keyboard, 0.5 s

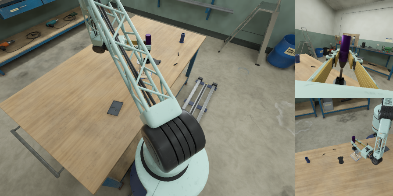R 3 541 830, 100 -2 -4, -4 0 -100, 36. Base. Camera 825, 0 81 58, 100 0 0

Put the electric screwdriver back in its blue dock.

> d17 r37 w22 q3 x11
